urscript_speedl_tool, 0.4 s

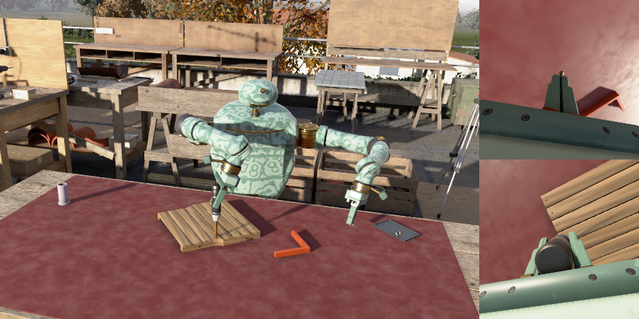R -64 663 1431, -37 92 -10, -25 1 97, 32. L 442 772 1531, -25 95 -20, -50 -30 -81, 2. Base. Camera 826, 1 33 94, 100 -3 0

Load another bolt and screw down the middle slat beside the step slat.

speedl(in_tool([0.000, 0.000, 0.000, 0.00, 0.00, 0.00]), a=5) # right
rq_move(255) # right
speedl(in_tool([-0.184, 0.119, 0.057, -0.34, -0.04, 1.15]), a=5) # left
rq_move(255) # left
set_base([0.000, 0.000, 0.000])
